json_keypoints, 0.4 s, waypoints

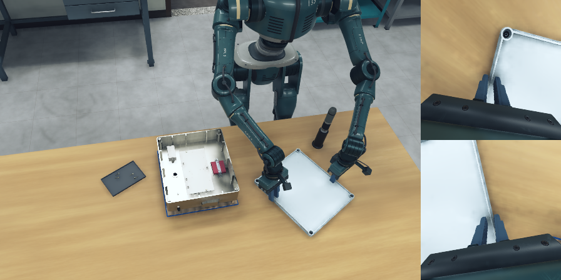R 614 -145 785, 23 12 -97, 47 -88 0, 16. L 577 125 780, 0 0 -100, 47 -88 0, 14. Base. Camera 1215 -565 1978, -60 15 -79, 20 98 4
{"right": {"points": [587.0, -159.4, 900.6, 605.5, -129.0, 784.6, 622.7, -161.0, 784.7]}, "left": {"points": [576.5, 124.4, 900.3, 584.7, 109.9, 780.3, 568.8, 139.7, 780.4]}, "base": [0.0, 0.0, 0.000]}

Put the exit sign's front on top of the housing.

{"right": {"points": [586.5, -159.7, 896.5, 604.3, -127.9, 780.5, 622.9, -162.7, 780.5]}, "left": {"points": [576.2, 124.4, 897.3, 584.7, 109.7, 777.3, 568.7, 139.8, 777.4]}, "base": [0.0, -0.2, 0.000]}
